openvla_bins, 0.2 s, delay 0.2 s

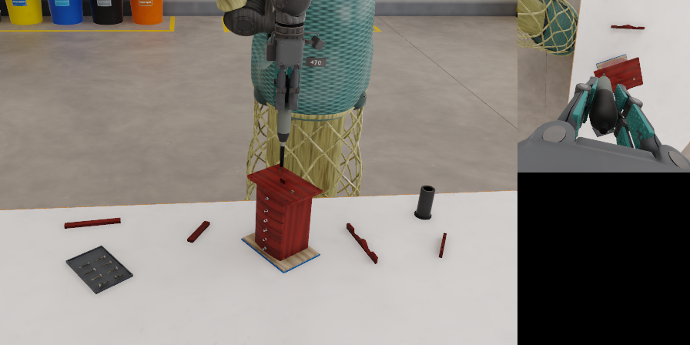R 62 -170 1288, -3 87 49, 7 49 -87, 30. Base. Camera 854, 3 -87 -49

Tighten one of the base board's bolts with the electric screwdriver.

128 129 128 128 128 128 46 128 128 128
